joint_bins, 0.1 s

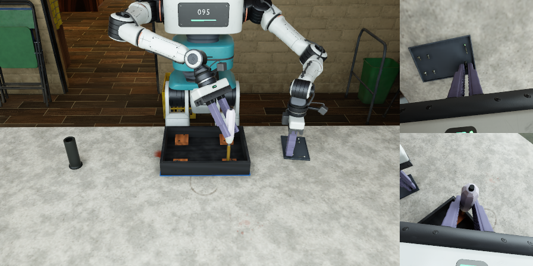R joints 94 12 -104 79 -105 42 -145, 623 79 175, 48 43 -77, 67 -75 0, 28. L joints 53 42 -56 77 63 -91 -73, 526 316 21, 0 0 -100, 98 -18 0, 9. Torso joints 353. Base. Camera 1538 -31 781, -83 1 -56, 1 100 0

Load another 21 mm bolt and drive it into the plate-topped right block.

127 128 127 128 126 127 129 0 128 127 128 127 128 129 128 19 128 128 128 128
